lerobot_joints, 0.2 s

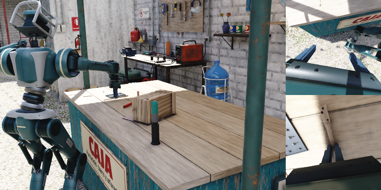R joints 75 31 -89 58 -98 78 68, 588 -258 32, 0 0 -100, -65 -76 0, 11. L joints 94 81 -76 113 -69 88 -36, 394 318 274, 12 -36 -93, -94 -33 0, 109. Torso joints 357. Base. Camera -1477 -1221 599, 91 33 -24, 33 -94 -3
{"right_j1.pos": 75.4, "right_j2.pos": 31.1, "right_j3.pos": -88.5, "right_j4.pos": 57.5, "right_j5.pos": -97.7, "right_j6.pos": 78.1, "right_j7.pos": 67.7, "right_grip.pos": 10, "left_j1.pos": 93.6, "left_j2.pos": 81.2, "left_j3.pos": -75.9, "left_j4.pos": 113.0, "left_j5.pos": -68.9, "left_j6.pos": 88.3, "left_j7.pos": -35.8, "left_grip.pos": 99, "t1.pos": 357.4, "forward.pos": 0.0, "left.pos": 0.0, "turn_left.pos": 0.0}

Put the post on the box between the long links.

{"right_j1.pos": 77.8, "right_j2.pos": 32.6, "right_j3.pos": -88.8, "right_j4.pos": 62.9, "right_j5.pos": -98.3, "right_j6.pos": 80.1, "right_j7.pos": 64.0, "right_grip.pos": 0, "left_j1.pos": 93.0, "left_j2.pos": 81.2, "left_j3.pos": -75.5, "left_j4.pos": 112.9, "left_j5.pos": -67.2, "left_j6.pos": 86.1, "left_j7.pos": -37.1, "left_grip.pos": 95, "t1.pos": 357.4, "forward.pos": 0.0, "left.pos": 0.0, "turn_left.pos": 0.0}
